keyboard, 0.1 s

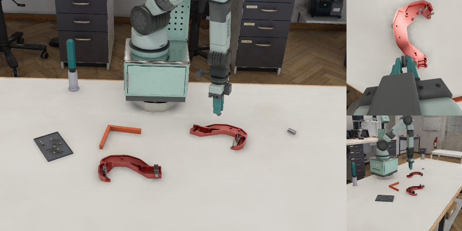R 226 996 1537, 8 100 -2, -41 1 -91, 18. Camera 1091, 3 56 83, 100 -5 0

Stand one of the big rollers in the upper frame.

> a6 r1 s5 j1 x5
